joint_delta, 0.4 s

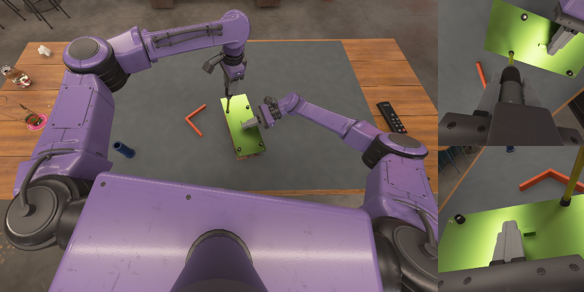R joints 65 38 83 75 125 73 -127, 462 -58 88, -33 81 -48, 92 38 0, 0. L joints 92 19 87 81 -54 -106 36, 535 29 240, 0 0 -100, -87 -50 0, 33. Torso joints 794. Base. Camera 104 8 724, 36 5 -93, 14 -99 0

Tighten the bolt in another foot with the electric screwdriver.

R499497498495498499500501 L494500496497492507495490 B500500500
